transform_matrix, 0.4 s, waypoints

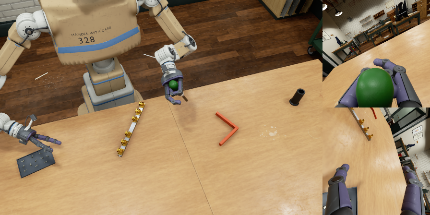R 478 -338 108, 58 72 -37, 64 -13 76, 126, tips 0 -74 146, 0 74 147. L 588 177 278, 98 -16 -15, -21 -89 -40, 0, tips 0 2 140, 0 19 74. Base. Camera 1150 -151 1131, -54 24 -81, 40 92 1
right matrix: -0.505 0.636 0.584 0.478 0.679 -0.126 0.724 -0.338 0.534 0.761 -0.368 0.108; gripper: 0.126; thumb: 0.000 -0.074 0.146; index: 0.000 0.074 0.147
left matrix: 0.071 -0.209 0.975 0.588 -0.423 -0.892 -0.161 0.177 0.903 -0.401 -0.152 0.278; gripper: 0.000; thumb: 0.000 0.002 0.140; index: 0.000 0.019 0.074
base: 0.000 0.000 0.000

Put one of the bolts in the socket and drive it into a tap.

right matrix: -0.890 0.108 0.443 0.467 0.451 0.354 0.820 -0.361 -0.068 0.929 -0.364 0.127; index: 0.000 0.074 0.146
left matrix: -0.020 -0.424 0.906 0.555 -0.612 -0.711 -0.346 0.084 0.791 -0.561 -0.245 0.254; thumb: 0.000 -0.004 0.138; index: 0.000 -0.011 0.021
